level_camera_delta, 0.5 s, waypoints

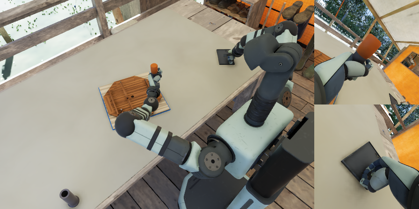R 429 992 1108, 0 100 -7, -1 7 100, 0, tips 15 33 90, 16 44 92, 5 38 54, -8 36 48. L 0 793 830, 71 -4 70, 70 0 -71, 0, tips 30 -53 86, 17 -31 58, 4 -30 57, -8 -29 52. Base. Camera 994, -3 79 62, 100 4 0

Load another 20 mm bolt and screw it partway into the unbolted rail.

R500482500500500500500t500502499i501497498m500499503r500499502 L500500500500500500501t499498499i501492490m501491491r500490494 B500500500
